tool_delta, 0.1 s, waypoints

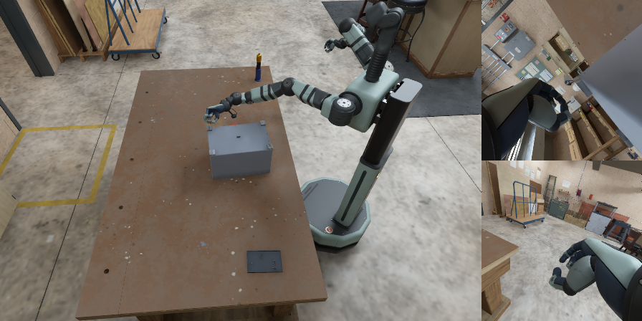R 555 993 1862, -57 81 13, -6 -20 98, 5, tips 14 26 91, 15 52 92, 5 36 62, -8 34 55. L -161 1015 1158, -25 22 -94, 97 1 -26, 0, tips 15 -34 90, 16 -45 91, 6 -37 58, -9 -35 52. Base. Camera 1251, 0 75 67, 100 0 0

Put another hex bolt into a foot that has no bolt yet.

R500500500500500500499t500500500m500500500r500500499 L514500501501500501500t500499500i500502499m500500499r500500500 B500501500
